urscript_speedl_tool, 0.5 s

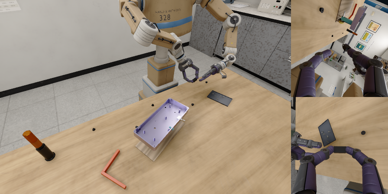R 309 552 773, 59 77 -25, -80 50 -34, 22, tips 0 -19 146, 0 19 146. L 376 569 803, -84 30 -46, -1 -85 -52, 36, tips 0 26 146, 0 -26 147. Base. Camera 717, -1 68 74, 100 2 0

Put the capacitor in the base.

speedl(in_tool([0.071, 0.038, -0.053, -0.03, 0.06, 1.73]), a=5) # right
rq_move(241) # right
set_thumb([0.000, 0.000, 0.000]) # right
set_index([0.000, 0.000, 0.000]) # right
speedl(in_tool([0.018, -0.010, -0.053, -0.16, 0.16, -1.64]), a=5) # left
rq_move(180) # left
set_thumb([0.000, 0.002, 0.000]) # left
set_index([0.000, 0.000, 0.000]) # left
set_base([0.000, 0.000, 0.000])
